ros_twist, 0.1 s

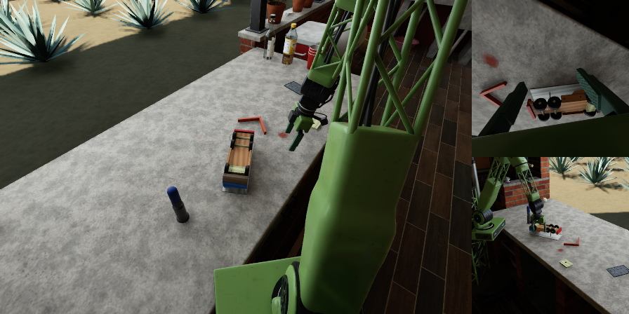R 608 -122 152, 3 19 -98, -99 16 0, 95. Base. Head -8 48. Camera 18 184 739, 66 -9 -74, -14 -99 0

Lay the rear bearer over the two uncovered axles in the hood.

twist: {linear: {x: 0.000, y: 0.000, z: 0.000}, angular: {x: 0.00, y: 0.00, z: 0.00}}
gripper: {position: 0.095}
cmd_vel: {linear: {x: -0.096, y: 0.088}, angular: {z: -0.33}}
head: {pan: 0.00, tilt: 0.00}
